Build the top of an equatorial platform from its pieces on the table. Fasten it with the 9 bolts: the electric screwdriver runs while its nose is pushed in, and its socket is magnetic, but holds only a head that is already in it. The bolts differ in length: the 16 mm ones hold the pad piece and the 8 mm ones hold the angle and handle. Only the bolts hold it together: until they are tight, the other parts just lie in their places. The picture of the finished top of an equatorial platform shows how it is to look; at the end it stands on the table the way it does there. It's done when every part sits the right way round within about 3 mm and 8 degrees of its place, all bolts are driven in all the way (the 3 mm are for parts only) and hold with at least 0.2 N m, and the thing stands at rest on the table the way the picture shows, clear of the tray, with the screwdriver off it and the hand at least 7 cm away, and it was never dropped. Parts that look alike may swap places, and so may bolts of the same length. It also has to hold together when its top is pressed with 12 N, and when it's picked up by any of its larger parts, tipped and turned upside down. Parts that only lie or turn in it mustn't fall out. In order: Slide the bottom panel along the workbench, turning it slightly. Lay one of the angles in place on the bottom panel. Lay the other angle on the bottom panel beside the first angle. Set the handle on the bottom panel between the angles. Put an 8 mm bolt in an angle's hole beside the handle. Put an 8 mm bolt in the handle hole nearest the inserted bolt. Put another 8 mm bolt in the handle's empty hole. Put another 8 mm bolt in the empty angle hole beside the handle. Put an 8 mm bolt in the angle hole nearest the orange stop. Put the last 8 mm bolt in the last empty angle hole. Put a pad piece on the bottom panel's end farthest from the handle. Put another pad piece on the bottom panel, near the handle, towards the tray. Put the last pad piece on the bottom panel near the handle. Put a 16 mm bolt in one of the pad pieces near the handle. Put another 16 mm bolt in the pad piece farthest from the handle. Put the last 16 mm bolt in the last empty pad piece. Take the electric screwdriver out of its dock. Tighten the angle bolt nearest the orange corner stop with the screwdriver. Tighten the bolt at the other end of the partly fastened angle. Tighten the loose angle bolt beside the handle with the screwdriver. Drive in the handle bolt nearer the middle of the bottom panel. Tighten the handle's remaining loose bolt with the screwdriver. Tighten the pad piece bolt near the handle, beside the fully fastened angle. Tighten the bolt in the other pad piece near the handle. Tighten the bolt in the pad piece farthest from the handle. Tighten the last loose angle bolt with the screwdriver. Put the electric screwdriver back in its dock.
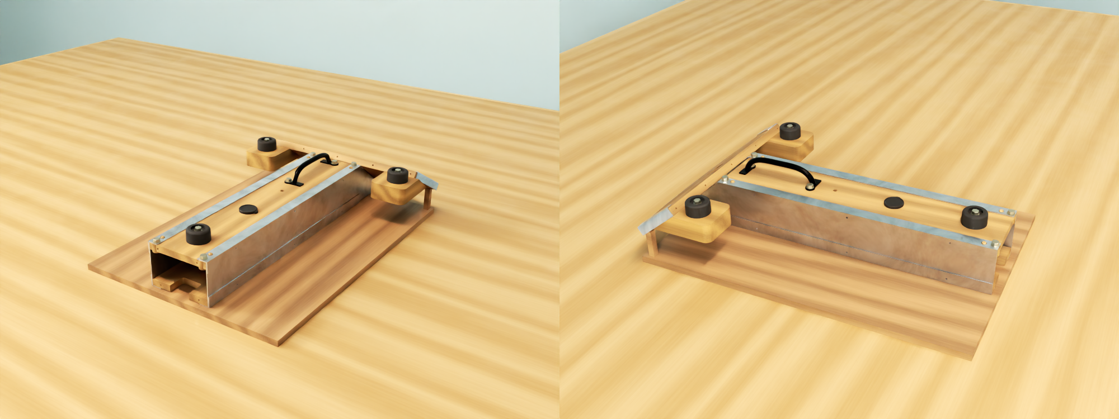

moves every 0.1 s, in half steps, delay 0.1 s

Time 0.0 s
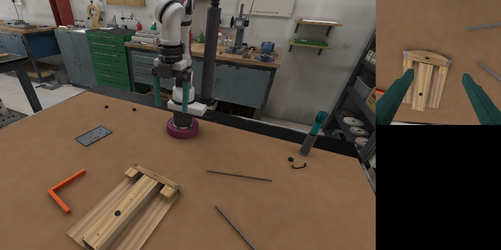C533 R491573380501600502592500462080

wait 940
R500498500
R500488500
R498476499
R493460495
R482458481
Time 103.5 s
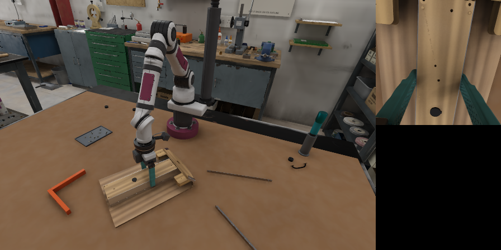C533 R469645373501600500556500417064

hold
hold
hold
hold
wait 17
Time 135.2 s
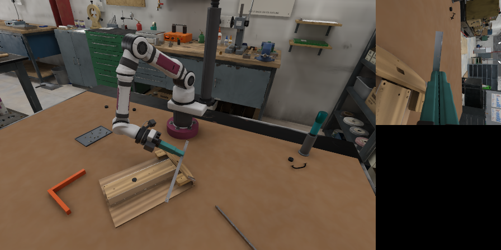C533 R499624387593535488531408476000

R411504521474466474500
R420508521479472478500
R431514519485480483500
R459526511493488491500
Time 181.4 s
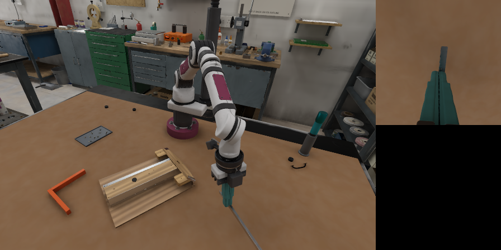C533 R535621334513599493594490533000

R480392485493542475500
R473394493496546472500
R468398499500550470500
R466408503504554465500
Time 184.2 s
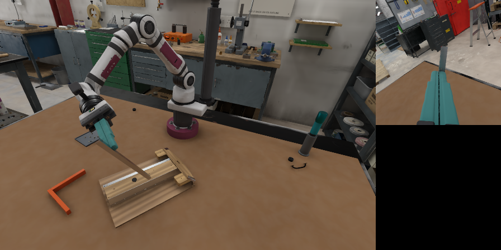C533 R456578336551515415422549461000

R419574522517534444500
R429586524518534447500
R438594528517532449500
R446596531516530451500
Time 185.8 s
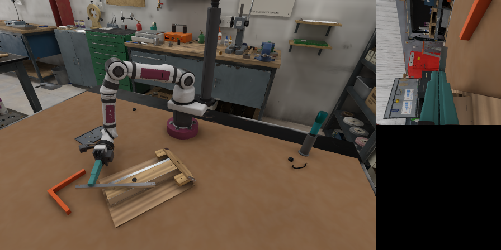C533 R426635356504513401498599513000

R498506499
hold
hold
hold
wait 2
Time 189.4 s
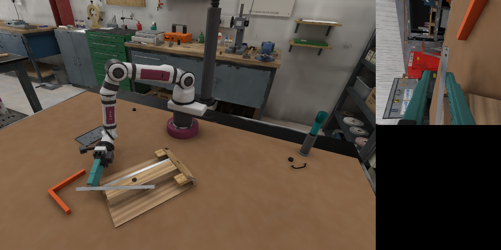C533 R426637356504513401498599513028

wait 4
R500502500
R499504502
R498504504
R499502508
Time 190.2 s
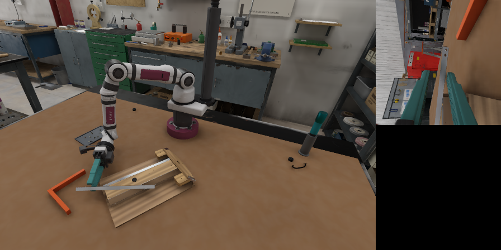C533 R426637356504513401498599513028

R500502515
R500500522
R499500523
R499502523
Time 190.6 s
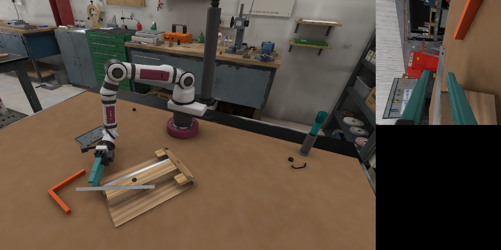C533 R425638359504513401498599513028

R497502516
hold
hold
hold
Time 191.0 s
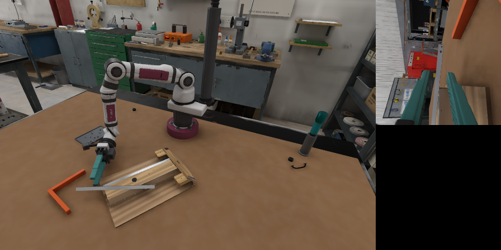C533 R425638362504513401498599513028

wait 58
R498494504501500503500
R500488506502498505500
R498486506502494516500
R498486504505490530500
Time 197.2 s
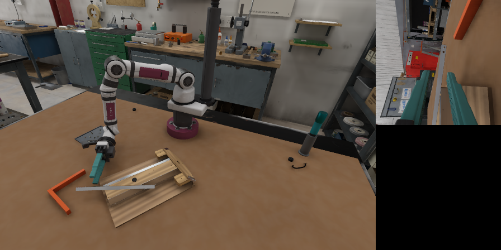C533 R425636363505514401495599514028

R499488502507484546500
R502488501506480557500
R500488500505476565500
R501488498506474568490
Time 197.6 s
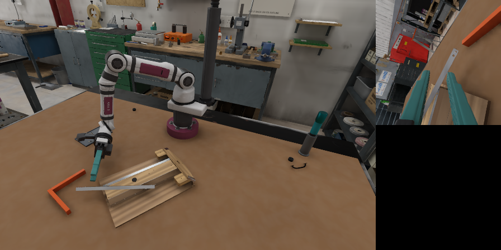C533 R424634363510521403460590515028

R500488500506474568500
R502488501507474566500
R502488501505472565500
R500490500505470565500
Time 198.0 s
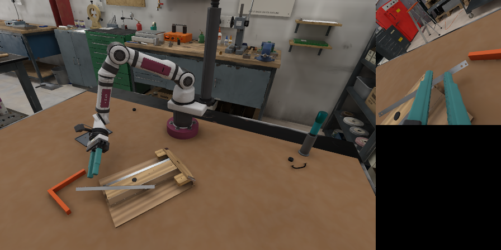C533 R423631363516531406420560507018

R500490500503468564500
R503488499503468564500
R506490496503468564500
R509492493503468564500
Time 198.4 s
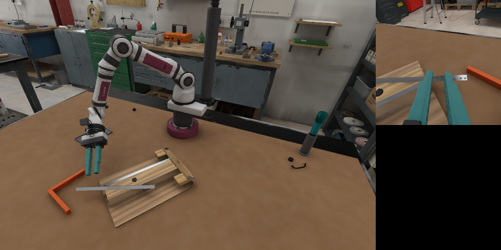C533 R423629363519542411402517487018

R509498493503466564500
R507502494504464562500
R503506497503464560500
R503508499503462560500
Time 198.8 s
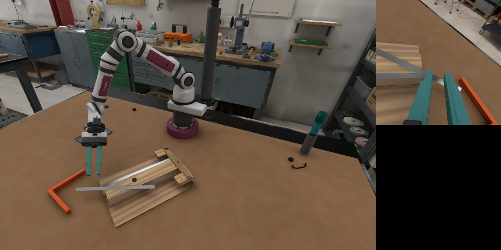C533 R424628362519553417411473463018

R503512499505462561500
R503512499505462561500
R501512498505460561500
R500512500505460561500
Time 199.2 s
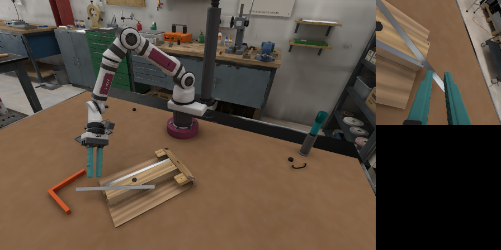C533 R425629361515562423444442442018

R500510500506460557500
R498510499507462555500
R496512498507466546500
R500514496504472536500
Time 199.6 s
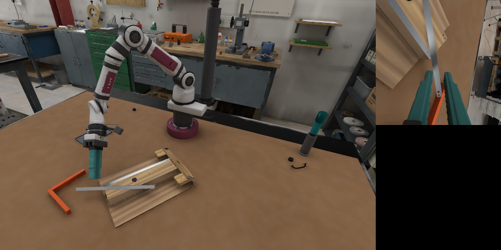C533 R425631360510569429484430430018

R501514492503482523500
R503514488
R502510490
hold
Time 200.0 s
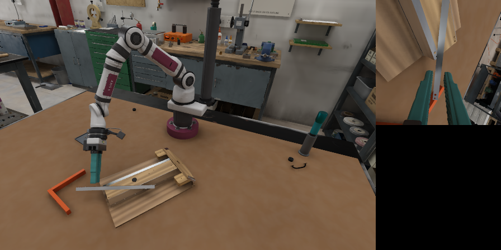C533 R426634358507573432507431428018

hold
R498500499
hold
R500500500
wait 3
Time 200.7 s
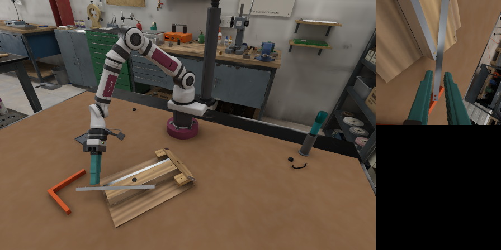C533 R426634358507572431506431428018

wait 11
R501502498
R500504496
R499506493
R499508493
R499510493
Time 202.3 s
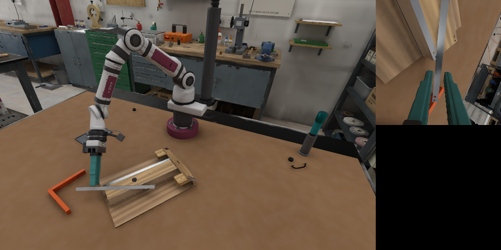C533 R425635357507572431506431428018

R500508496
R502504496
R501502498
hold
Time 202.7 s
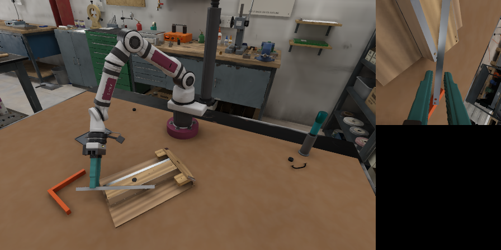C533 R425637356507572431506431428018

R500500500500500500494
hold
hold
R500500500500500500496
hold
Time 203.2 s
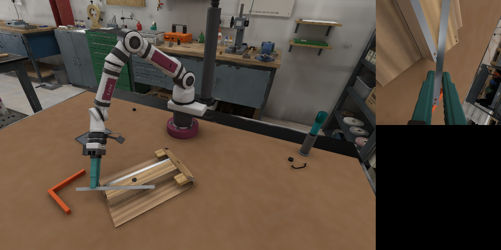C533 R425637356507572431506431428012

hold
hold
R500500500500500500497
hold
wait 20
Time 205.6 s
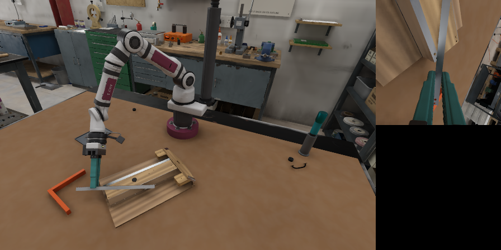C533 R425637356507572431506431428010

R500498500
R499490502
R499480502502500501500
R500464500507494503500
R503456497515490506500
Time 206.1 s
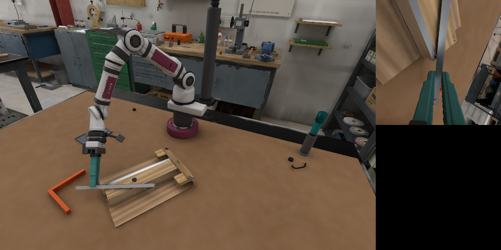C533 R425635356507573432506431428010

R516460498521484507500
R529472497527482509500
R541486495530478511500
R550496495532478511500
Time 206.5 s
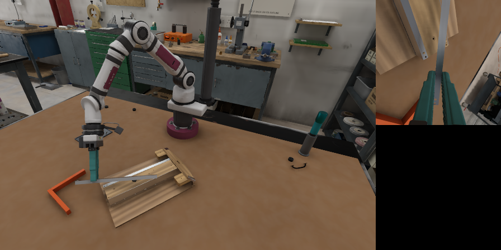C533 R429627356509582443517443420010

R554500495533476509500
R557498494535476510500
R561500493538472512500
R562502496540472513500
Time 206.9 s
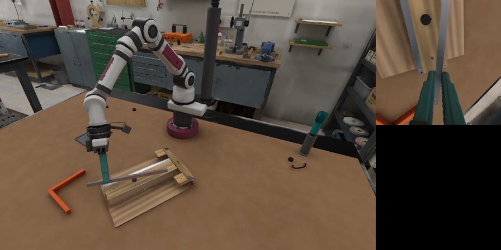C533 R440627354510593466535465413010

R555516497540472514500
R542528498536476513500
R524536499523484507500
R509536499
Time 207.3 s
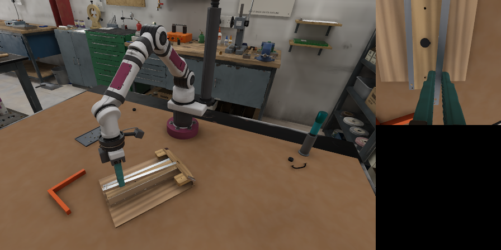C533 R452630354504600494554493416010

R503528499503498499500
R501520498
R501514498
R500510500
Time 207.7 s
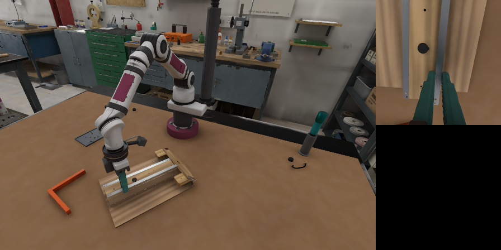C533 R453636353503600499557498418010

R500506500
hold
hold
hold
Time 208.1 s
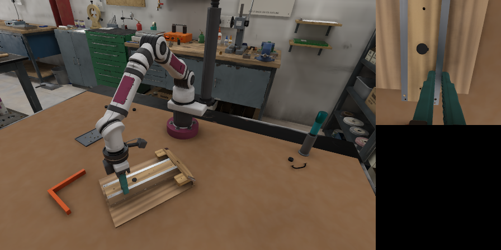C533 R453638353503600499557497418010

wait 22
R499500502
R497502503
hold
hold
hold
hold
hold
hold
hold
hold
hold
hold
hold
hold
hold
hold
R500500500499500502506
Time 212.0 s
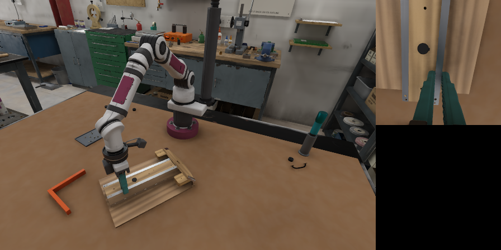C533 R453638354503600499557497418010

hold
hold
hold
hold
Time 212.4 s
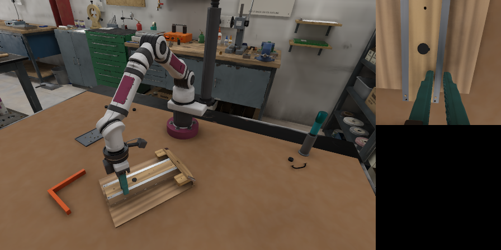C533 R453638354503600498557497418016

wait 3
R500498500
R500494500
R500492500
hold
R500498500
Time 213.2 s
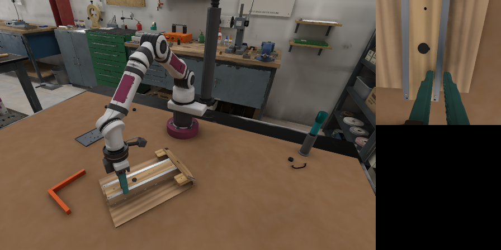C533 R453637354503600498557497418016

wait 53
R500496500
R500488500
R508476501500498500497
R522466505500496500507
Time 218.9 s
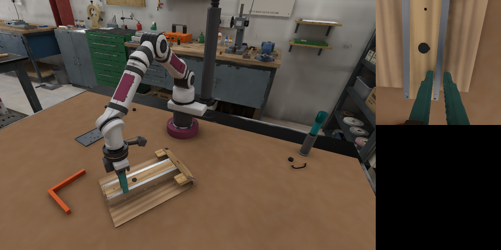C533 R453636354503600498557497418016

R547470511500490500500
R575482518499484497500
R597494523499474497500
R609500529497462497500
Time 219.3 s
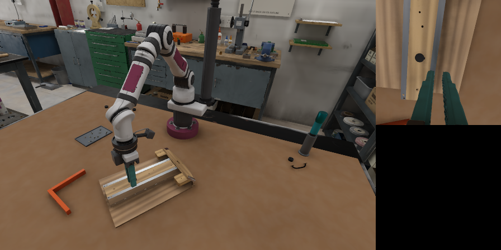C533 R462630356503600498562496422013

R614500528496454498500
R617500527495450496500
R617500525495446496500
R616498529495446496500
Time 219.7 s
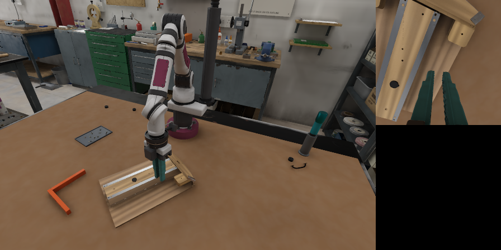C533 R485630362504600495583494444013

R613498530495446496500
R612500528495446496500
R611500525495446496500
R613498526496444494500
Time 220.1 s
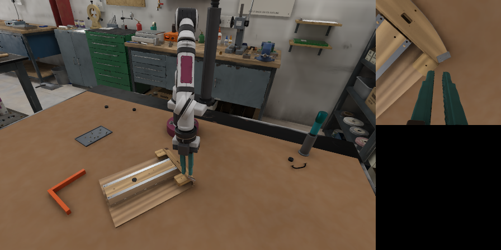C533 R509630368507600493597492479013

R611498525496444494500
R610500527493444495500
R612502528493446495500
R614500528495446496500
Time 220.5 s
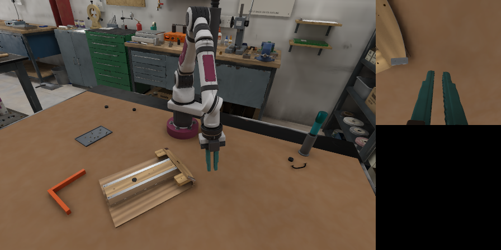C533 R532629374511599493598490519013

R614498528495446496500
R612496528496444494500
R612496528496444494500
R614500528493444495500
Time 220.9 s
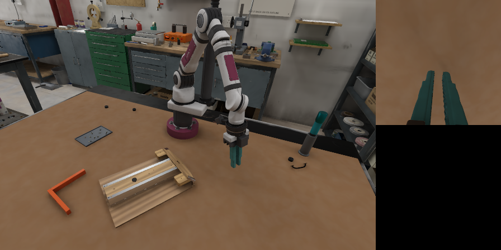C533 R555629380515599495583490554013

R614502528493446495500
R609502529493446495500
R609502529495446496500
R614502528496444494500
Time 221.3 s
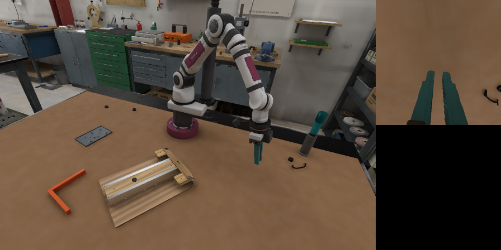C533 R577629387518598497556492582013

R616502529494444493500
R617502532493446495500
R618504530493446495500
R615506526493446495500
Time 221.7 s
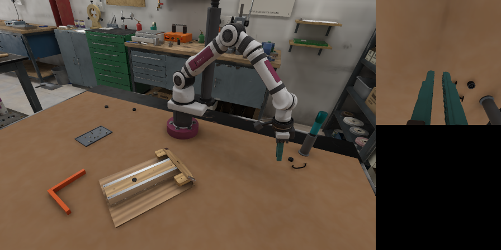C533 R600630394520598501521495598013

R614510524495452496500
R611516525495458496500
R595532521496468494500
R566552513498478495500
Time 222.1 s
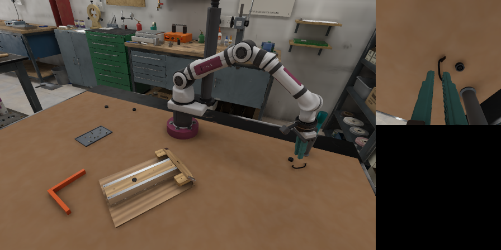C533 R620631399520598504490498599013

R537562505500486496500
R516558503
R504544502499498497500
R497530501
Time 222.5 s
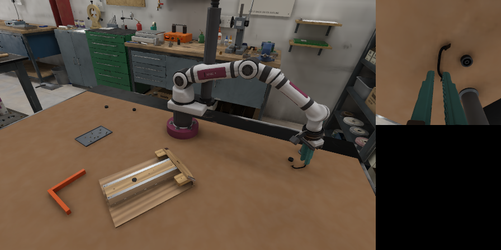C533 R631643402521598506475499597013

R498516499
hold
R501502498
hold
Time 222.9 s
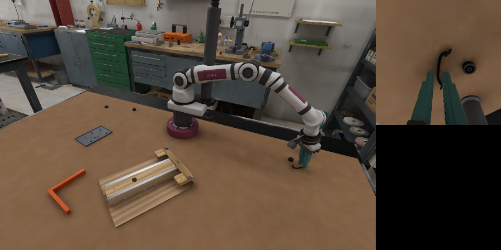C533 R631647402521597506475500597013

R500500500
hold
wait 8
R501504498
R499508497
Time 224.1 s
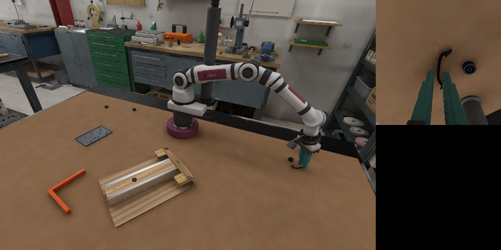C533 R631647402522597506475500597013

R496510498
R496512498
R498512499
R500510500
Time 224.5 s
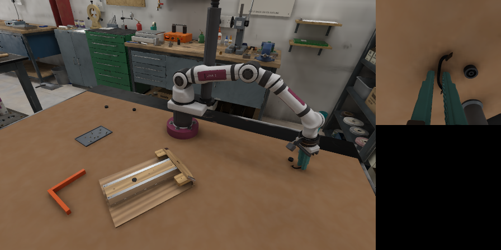C533 R630649401522597506475500597013

hold
hold
R500500500500500500497
R500500500500500500497
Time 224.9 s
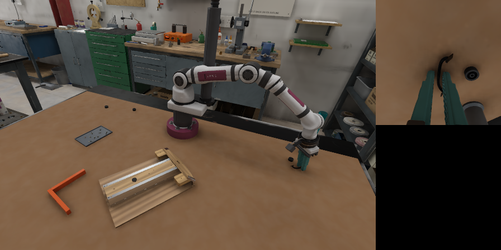C533 R630650401522597506475500597013

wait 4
R500500500500500500503
R500500500500500500503
R500500500500500500503
R500500500500500500503
R500500500500500500497
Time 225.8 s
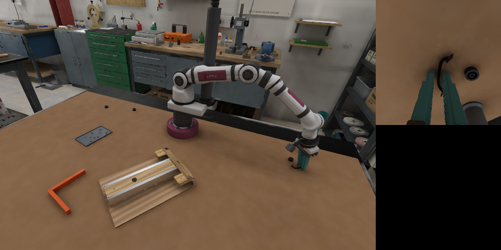C533 R630650401522597506475500597013

hold
hold
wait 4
R500500500500500500503
R496500498500504500503
